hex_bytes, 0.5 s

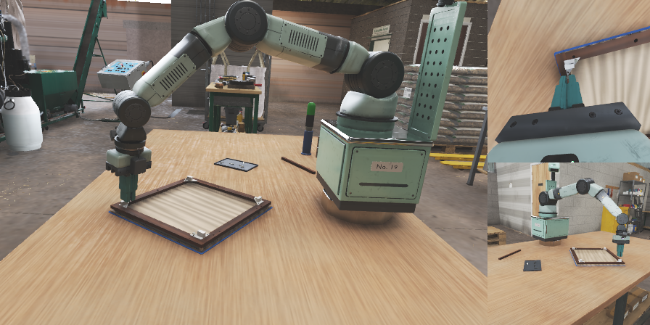R -274 340 781, -11 99 8, 61 0 79, 5. Camera 396, 2 29 96, 100 -5 0

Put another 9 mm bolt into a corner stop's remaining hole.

7F88078B7800800800FFF
